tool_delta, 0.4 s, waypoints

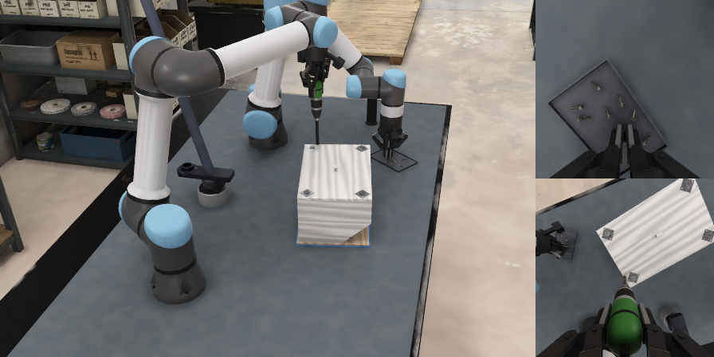R 102 788 1770, 1 100 0, -60 0 -80, 35. L 359 1112 1930, -4 100 0, -100 -4 -2, 5. Camera 1143, -3 53 85, 100 6 0

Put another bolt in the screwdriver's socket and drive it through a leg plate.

R500500504500500500490 L499500503500500500502
